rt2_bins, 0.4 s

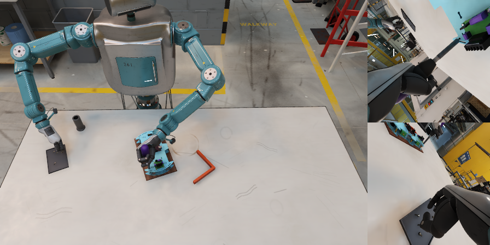R 470 -395 41, 13 -6 -99, 73 69 6, 4, tips 18 33 107, 18 61 108, 7 44 74. L 660 71 172, 99 1 -16, 1 99 15, 0, tips 37 -65 102, 20 -35 71, 6 -34 70. Base. Camera 1229 234 1148, -64 0 -77, 1 100 -1

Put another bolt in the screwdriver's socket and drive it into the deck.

0 128 128 128 128 128 128 244 128 128 128 128 128 128 128 128 128 128 128 122 128 128 128 255 128 128 128 128 128 128 128 128 128 128 128 128
